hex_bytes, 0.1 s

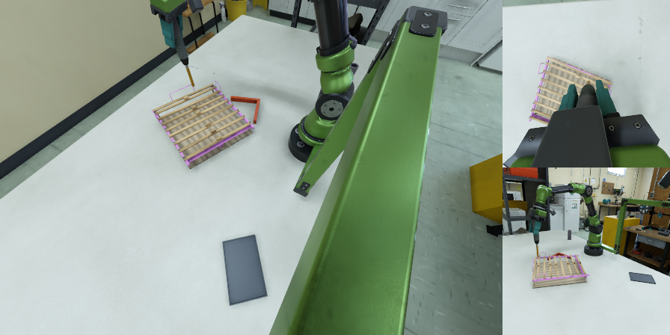R -243 271 607, -29 95 12, 36 -1 93, 35. Camera 528, 0 88 47, 100 0 0

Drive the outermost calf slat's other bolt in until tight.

8A471382981680A7CEFFF
